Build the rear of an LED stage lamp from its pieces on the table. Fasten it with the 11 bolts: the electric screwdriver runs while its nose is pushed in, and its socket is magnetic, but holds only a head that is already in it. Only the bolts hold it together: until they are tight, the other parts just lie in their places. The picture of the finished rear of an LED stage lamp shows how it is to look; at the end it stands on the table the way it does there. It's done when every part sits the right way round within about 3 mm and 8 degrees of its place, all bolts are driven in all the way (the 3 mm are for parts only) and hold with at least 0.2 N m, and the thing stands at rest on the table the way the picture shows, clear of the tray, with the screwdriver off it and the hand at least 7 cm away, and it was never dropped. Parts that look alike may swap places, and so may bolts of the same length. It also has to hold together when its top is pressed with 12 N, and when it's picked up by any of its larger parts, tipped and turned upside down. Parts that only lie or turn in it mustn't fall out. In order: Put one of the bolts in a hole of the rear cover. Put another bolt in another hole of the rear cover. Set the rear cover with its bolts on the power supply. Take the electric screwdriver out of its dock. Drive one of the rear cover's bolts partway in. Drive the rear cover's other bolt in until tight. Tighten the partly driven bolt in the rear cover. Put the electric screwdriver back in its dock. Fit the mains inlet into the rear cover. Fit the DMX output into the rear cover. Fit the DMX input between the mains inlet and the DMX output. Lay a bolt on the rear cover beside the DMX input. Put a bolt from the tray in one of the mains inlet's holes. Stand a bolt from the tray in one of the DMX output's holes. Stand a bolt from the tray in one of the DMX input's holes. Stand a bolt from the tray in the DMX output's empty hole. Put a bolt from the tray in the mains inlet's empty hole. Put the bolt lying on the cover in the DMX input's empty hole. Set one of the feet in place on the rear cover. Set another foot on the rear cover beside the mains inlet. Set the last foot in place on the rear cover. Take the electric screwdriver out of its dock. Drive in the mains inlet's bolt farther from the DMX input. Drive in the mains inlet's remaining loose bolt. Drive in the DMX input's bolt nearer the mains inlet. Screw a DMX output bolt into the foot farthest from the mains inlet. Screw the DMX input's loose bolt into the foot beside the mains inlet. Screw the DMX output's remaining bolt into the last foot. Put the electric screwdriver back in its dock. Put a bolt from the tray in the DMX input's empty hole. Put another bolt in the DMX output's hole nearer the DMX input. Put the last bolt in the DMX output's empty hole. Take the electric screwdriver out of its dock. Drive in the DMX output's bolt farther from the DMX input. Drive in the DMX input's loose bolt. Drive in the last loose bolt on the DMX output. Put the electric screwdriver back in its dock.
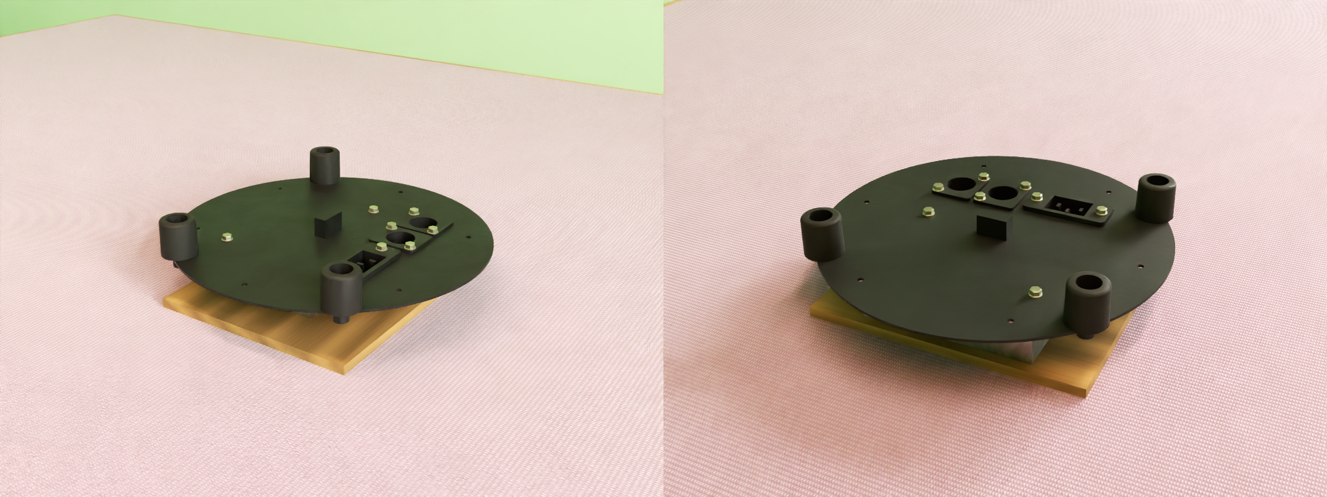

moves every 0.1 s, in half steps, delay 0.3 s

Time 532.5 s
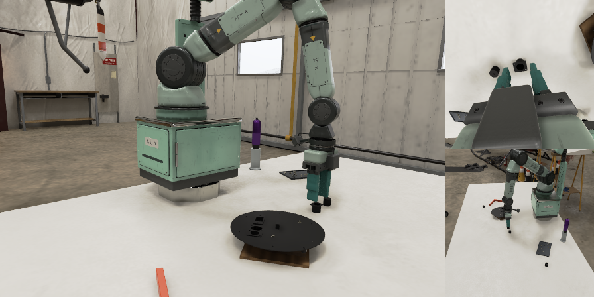C511 R568571457500600500426500433043e546434466

R500512500
R500506500
R500502500
hold
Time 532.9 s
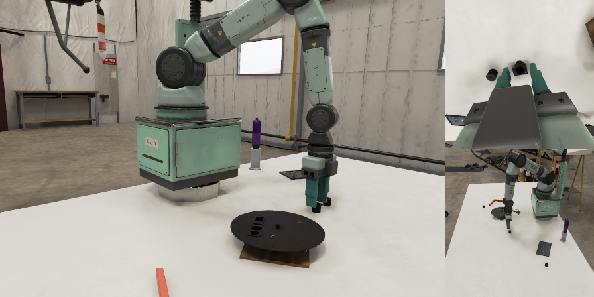C511 R568574457500600500426500433043e548437465

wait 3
R500500500500500500460
R500500500500500500460
R500500500500500500460
hold
R500500500500500500470
hold
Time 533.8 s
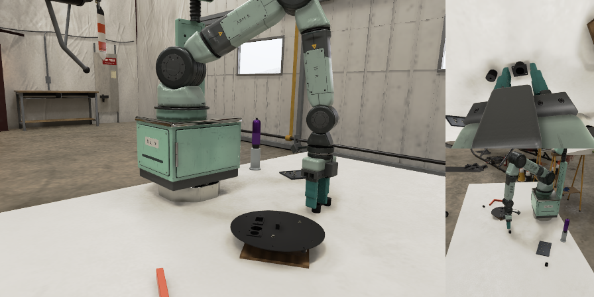C511 R568575457500600500426500433035e548437465

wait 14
R500498500
R500492500
R496484494500504500500
R487476487500510500500
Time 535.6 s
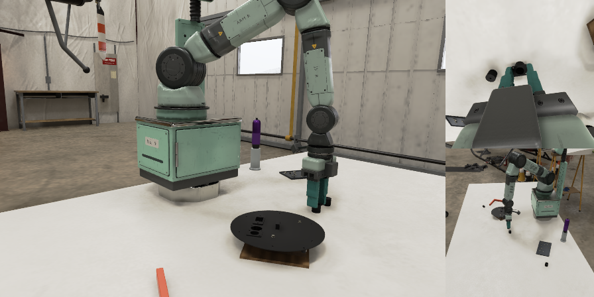C511 R568575457500600500426500433030e548437465

R475468473500516500500
R462464460500524500500
R454464448500530500500
R445468440500534500500
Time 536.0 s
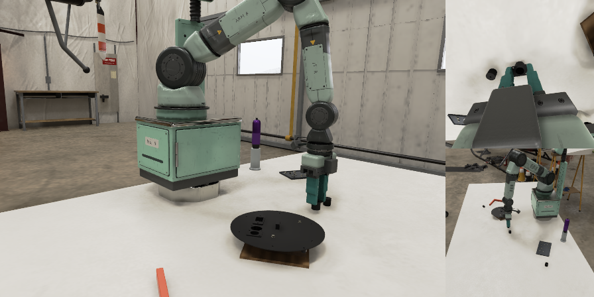C511 R566570455500600500423500437030e544432464

R441474439500536502500
R439478439500536502500
R437480437500538500500
R437484437500538500500
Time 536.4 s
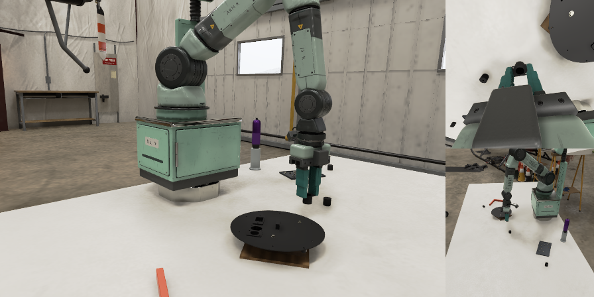C511 R555563443500600500410500456030e535426456

R439488437500538500500
R437492437500538500500
R439496437500538500500
R441500435500536502500
